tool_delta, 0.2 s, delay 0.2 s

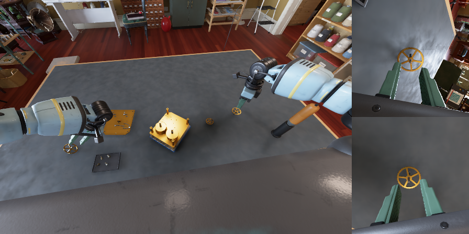R 340 500 437, 0 100 0, 54 0 84, 32. L -451 534 238, -71 62 -35, -54 -79 -29, 31. Camera 593, 0 82 57, 100 0 0

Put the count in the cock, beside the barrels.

R499499507500500500485 L500500500
